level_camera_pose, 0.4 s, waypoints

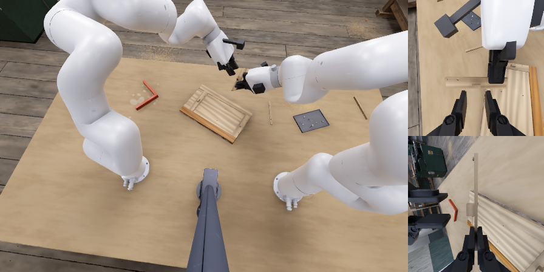R 163 630 532, -70 64 32, 58 77 -27, 4. L 120 595 598, 58 77 -27, -42 0 -91, 30. Camera 785, 0 91 41, 100 0 0
R541657383430564532558577473004 L530649400558577473458500409030

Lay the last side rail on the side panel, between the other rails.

R541657383430564532558577473000 L536656397558577473458500409029
